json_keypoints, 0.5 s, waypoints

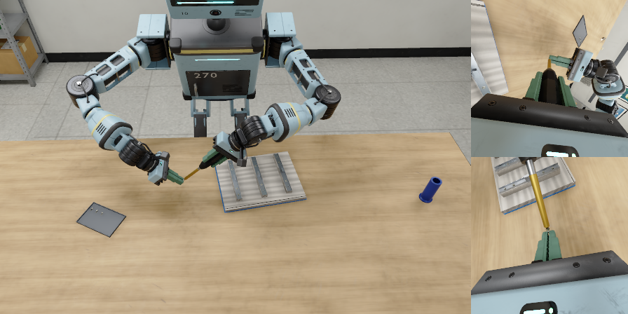R 525 -150 834, 0 68 -73, 100 0 0, 2. L 528 -33 938, -2 -71 -71, 0 -71 71, 29. Base. Camera 1385 19 1871, -68 3 -73, 4 100 0
{"right": {"points": [524.3, -232.1, 921.7, 513.8, -150.2, 834.0, 535.3, -150.2, 834.0]}, "left": {"points": [530.1, 51.7, 1023.0, 527.9, -50.5, 955.5, 527.9, -15.6, 920.6]}, "base": [0.0, 0.0, 0.000]}

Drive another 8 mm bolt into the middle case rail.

{"right": {"points": [522.7, -226.6, 925.6, 512.9, -144.6, 838.0, 533.2, -144.6, 838.0]}, "left": {"points": [530.0, 51.9, 1023.6, 527.8, -40.2, 946.0, 527.8, -25.9, 931.7]}, "base": [0.0, 0.2, 0.000]}
